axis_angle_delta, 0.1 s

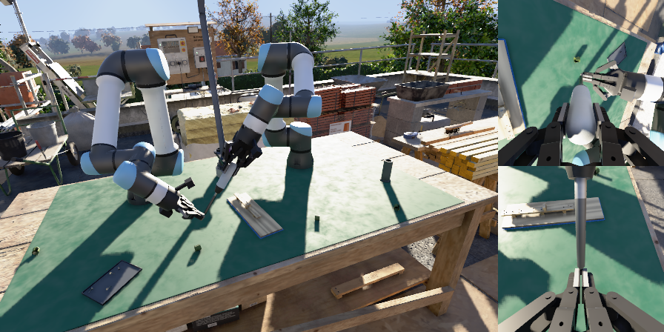R 488 -232 120, -1 69 -72, 100 1 0, 2. L 486 -99 269, 1 -57 -82, 14 -81 57, 32. Camera 1313 -317 676, -85 29 -43, 35 94 -5

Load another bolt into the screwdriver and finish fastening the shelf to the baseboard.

right position: 0.0 0.1 0.1; rotation: 0.99 -0.14 0.10 0.4; gripper: 0.0
left position: 0.0 -0.1 -0.1; rotation: 0.00 -0.57 -0.82 20.6; gripper: 2.2
